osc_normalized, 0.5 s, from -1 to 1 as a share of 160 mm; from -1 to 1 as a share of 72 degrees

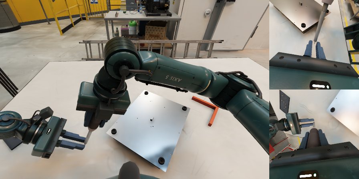R 322 101 205, -1 42 -91, 18 -89 -41, 30. L 323 171 83, 1 -82 -58, -100 -1 0, 14. Base. Camera 114 -3 498, 76 -3 -65, -3 -100 0

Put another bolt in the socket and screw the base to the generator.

[0.001, -0.006, 0.013, 0.000, 0.000, 0.000, 0.98, 0.001, 0.100, 0.028, 0.008, 0.001, 0.014, 0.69, 0.000, 0.000, 0.000]
